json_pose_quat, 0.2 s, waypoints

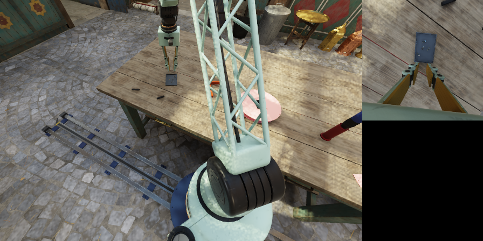R 806 -208 58, -1 0 -100, 53 85 0, 28. Base. Camera 41 173 664, 48 -29 -83, -51 -86 0
{"arm": {"position": [0.806, -0.208, 0.058], "rotation": [0.006, -0.277, -0.961, 0.000], "gripper": 0.028}, "base": [0.000, 0.000, 0.000]}

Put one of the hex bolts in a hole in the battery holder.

{"arm": {"position": [0.796, -0.201, 0.059], "rotation": [0.014, -0.352, -0.936, -0.003]}}
